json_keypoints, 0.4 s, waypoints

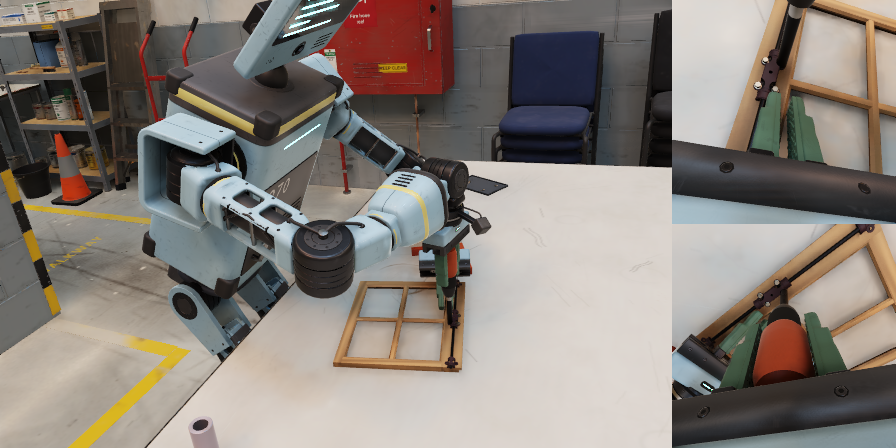R 485 -71 131, 0 0 -100, -20 -98 0, 38. L 462 -18 26, 22 -80 -56, -96 -26 0, 8. Base. Camera 775 -1096 755, -41 81 -42, 91 41 -11
{"right": {"points": [484.8, -71.4, 251.3, 491.0, -42.5, 131.4, 479.1, -99.2, 131.2]}, "left": {"points": [435.5, 78.3, 93.3, 448.2, -21.3, 26.0, 475.6, -13.8, 26.0]}, "base": [0.0, 0.0, 0.000]}

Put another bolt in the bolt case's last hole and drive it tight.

{"right": {"points": [485.5, -72.5, 247.9, 487.3, -62.0, 128.0, 483.2, -81.6, 127.9]}, "left": {"points": [435.7, 78.4, 88.1, 447.3, -20.3, 19.3, 475.5, -12.6, 19.2]}, "base": [-0.2, 0.0, 0.000]}
